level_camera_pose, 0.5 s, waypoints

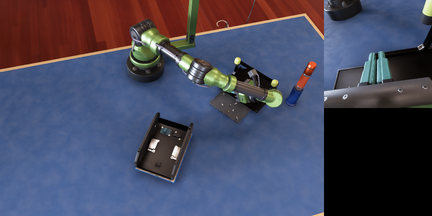R 278 1049 844, -66 44 61, 68 0 73, 6. Camera 1086, 0 82 57, 100 0 0
R569762461434544561568500573006

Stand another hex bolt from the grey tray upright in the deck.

R569764461434544561568500573004
